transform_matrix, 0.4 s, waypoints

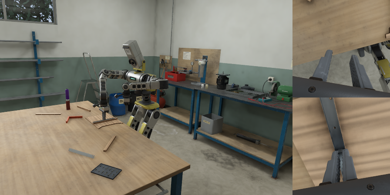R 448 47 39, 0 0 -100, 0 -100 0, 7. L 370 316 173, 0 0 -100, -50 -87 0, 34. Base. Camera 1198 1711 708, -57 -78 -25, -81 59 3
right matrix: 1.000 0.002 0.000 0.448 0.002 -1.000 0.002 0.047 0.000 -0.002 -1.000 0.039; gripper: 0.007
left matrix: 0.868 -0.497 -0.004 0.370 -0.497 -0.868 -0.003 0.316 -0.002 0.004 -1.000 0.173; gripper: 0.034
base: 0.000 0.000 0.000

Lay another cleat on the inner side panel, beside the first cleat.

right matrix: 1.000 0.002 -0.002 0.448 0.002 -1.000 0.004 0.048 -0.002 -0.004 -1.000 0.038; gripper: 0.022
left matrix: 0.868 -0.497 -0.004 0.370 -0.497 -0.868 -0.003 0.316 -0.002 0.004 -1.000 0.172
